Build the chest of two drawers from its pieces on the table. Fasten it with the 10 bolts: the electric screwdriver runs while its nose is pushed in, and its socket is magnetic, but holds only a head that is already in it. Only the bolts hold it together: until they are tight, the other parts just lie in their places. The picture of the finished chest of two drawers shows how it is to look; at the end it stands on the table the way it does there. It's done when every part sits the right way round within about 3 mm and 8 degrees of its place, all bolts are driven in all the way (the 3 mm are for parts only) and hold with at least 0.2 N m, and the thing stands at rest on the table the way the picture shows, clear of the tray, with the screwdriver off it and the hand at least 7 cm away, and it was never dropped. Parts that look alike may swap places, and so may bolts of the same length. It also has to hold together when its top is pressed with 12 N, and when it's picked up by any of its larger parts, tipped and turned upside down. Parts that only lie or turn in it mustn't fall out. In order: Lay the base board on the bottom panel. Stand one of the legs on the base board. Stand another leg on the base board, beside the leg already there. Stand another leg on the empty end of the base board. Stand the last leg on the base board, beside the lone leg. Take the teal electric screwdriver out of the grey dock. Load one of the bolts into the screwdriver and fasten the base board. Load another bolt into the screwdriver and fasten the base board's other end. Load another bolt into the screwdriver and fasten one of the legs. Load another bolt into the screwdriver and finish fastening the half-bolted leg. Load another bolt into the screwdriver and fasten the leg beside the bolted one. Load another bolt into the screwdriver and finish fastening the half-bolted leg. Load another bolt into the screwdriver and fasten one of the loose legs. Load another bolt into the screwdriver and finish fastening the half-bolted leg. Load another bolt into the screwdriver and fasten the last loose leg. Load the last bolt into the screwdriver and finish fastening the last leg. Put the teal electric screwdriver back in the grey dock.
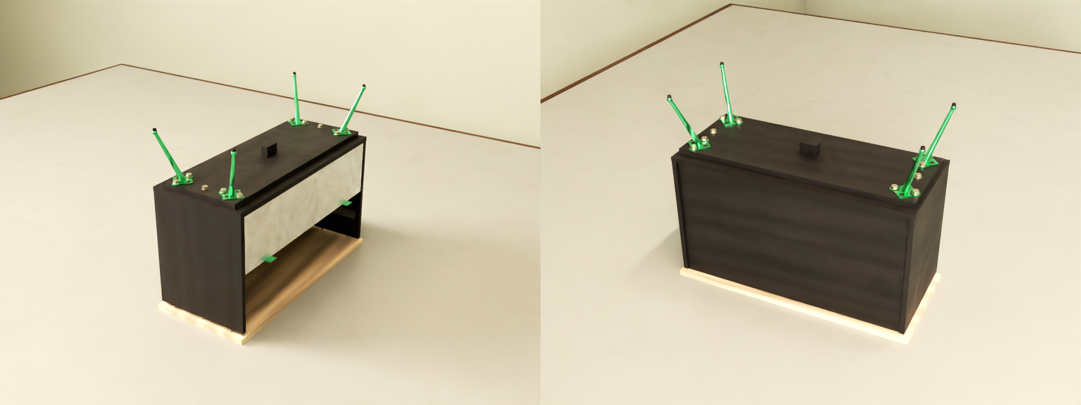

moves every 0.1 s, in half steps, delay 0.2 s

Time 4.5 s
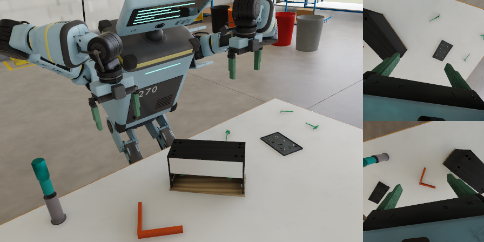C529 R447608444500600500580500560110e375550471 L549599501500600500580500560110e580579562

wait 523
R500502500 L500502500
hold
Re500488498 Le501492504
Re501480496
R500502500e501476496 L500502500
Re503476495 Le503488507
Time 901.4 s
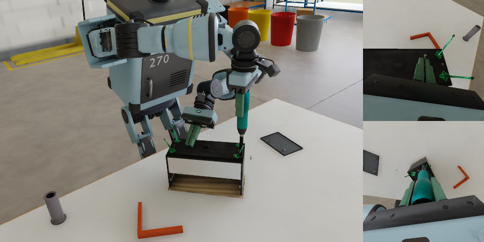C529 R537607444498600500452499412037e463555461 L496643460461558429413500549002e570615555

R500512498
R500512500
hold
hold
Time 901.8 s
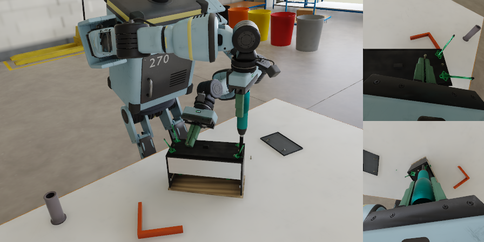C529 R537607444498600500452500412037e463555461 L496643460461558429413500549002e570615555

R500512500
hold
R500512498
hold
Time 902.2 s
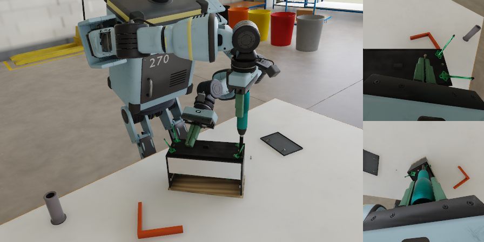C529 R537607444498600500452499412037e463555461 L496643460461558429413500549002e570615555

hold
hold
hold
hold
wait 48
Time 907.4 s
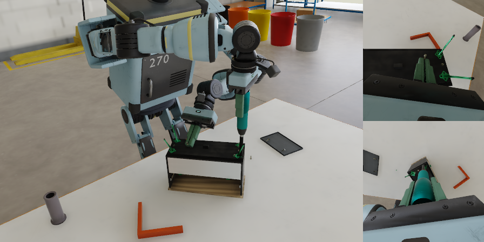C529 R537607444498600501452500412037e463555461 L496643460461558429413500549002e570615555

hold
hold
hold
hold
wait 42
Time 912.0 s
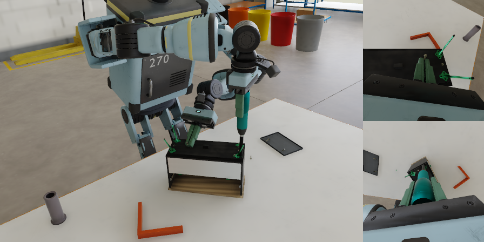C529 R537607444498600501452500412037e463555461 L496643460461558429413500549002e570615555

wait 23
R500504500
R498484500
R498460500
R500430500
R502414502 L502502500
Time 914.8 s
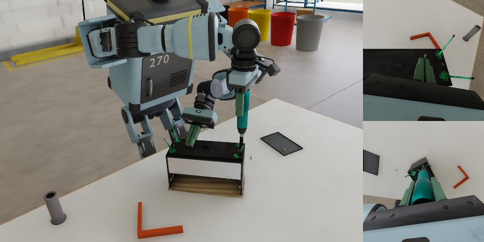C529 R537605444498600501452500412037e463553462 L496643460460558429413500549002e570615555

R500416502 L500492502
R498430502 L500476508
R498448500 L505462515e518480502
R500470500 L515460524
